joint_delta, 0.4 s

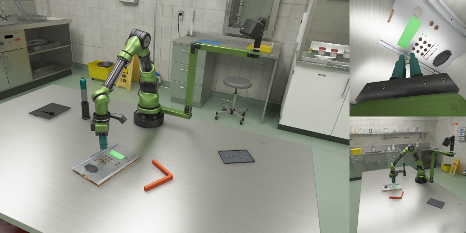R joints -13 27 -19 111 -1 51 33, 393 -17 57, -1 0 -100, 86 51 -1, 16. Camera 1200 601 703, -84 -31 -44, -38 92 7

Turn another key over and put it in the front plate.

R407542423473569514838497
